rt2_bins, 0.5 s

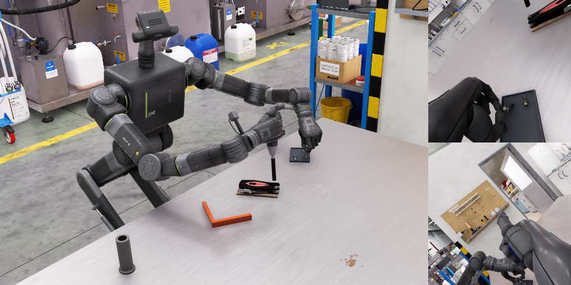R 576 102 265, -57 82 -3, 80 56 22, 0, tips 55 100 78, 21 42 79, 5 39 78, -11 38 77, -29 50 79. L 559 344 25, 4 -2 -100, -85 53 -4, 0, tips 18 -40 106, 19 -54 107, 7 -45 63, -10 -43 56, -22 -42 51. Base. Camera 1614 -1186 973, -64 63 -44, 72 70 -5

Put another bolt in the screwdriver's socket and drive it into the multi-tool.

0 78 129 103 102 78 174 255 128 128 128 128 128 128 128 128 128 128 128 128 128 128 128 161 60 140 130 132 62 254 128 128 128 128 128 128 128 128 128 128 128 128 128 128 128 128 128 128
